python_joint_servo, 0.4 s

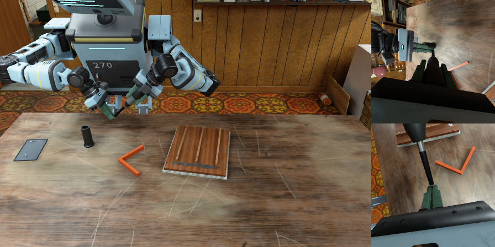R joints 115 24 -92 110 -94 57 1, 445 52 914, 4 51 -86, 100 -9 0, 2. L joints 79 44 -31 112 -76 92 -128, 457 160 1008, -7 -70 -71, 7 71 -70, 36. Torso joints 391. Base. Camera 1488 387 1587, -83 -1 -56, -1 100 0
right.servo_j([2.006, 0.414, -1.600, 1.911, -1.648, 1.003, 0.025])
right.gripper.move(0.002)
left.servo_j([1.384, 0.773, -0.540, 1.947, -1.334, 1.600, -2.227])
left.gripper.move(0.036)
torso.move(0.391)
base.move(0.000, 0.000, 0.000)

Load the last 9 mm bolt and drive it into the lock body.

right.servo_j([2.008, 0.403, -1.594, 1.906, -1.648, 1.000, 0.030])
right.gripper.move(0.000)
left.servo_j([1.381, 0.771, -0.543, 1.950, -1.338, 1.595, -2.226])
left.gripper.move(0.000)
